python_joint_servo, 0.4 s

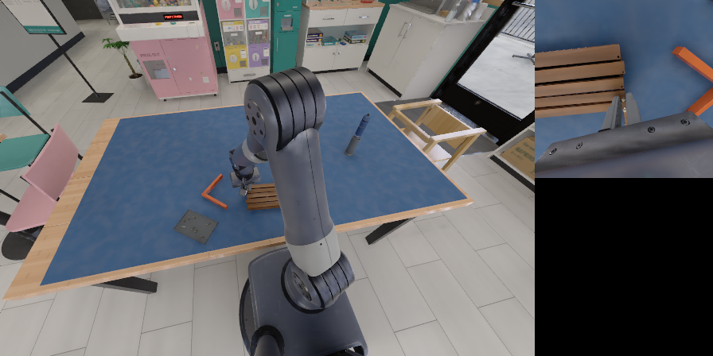R joints -20 36 103 -3 34 -162, 449 137 41, 11 0 -99, -9 100 -1, 11. Torso joints 430. Base. Camera 13 139 687, 59 -12 -80, -20 -98 0
arm.servo_j([-0.357, 0.626, 1.804, -0.059, 0.596, -2.821])
arm.gripper.move(0.011)
torso.move(0.430)
base.move(0.000, 0.000, 0.000)

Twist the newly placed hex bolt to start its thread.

arm.servo_j([-0.361, 0.624, 1.812, -0.076, 0.583, -2.803])
arm.gripper.move(0.007)
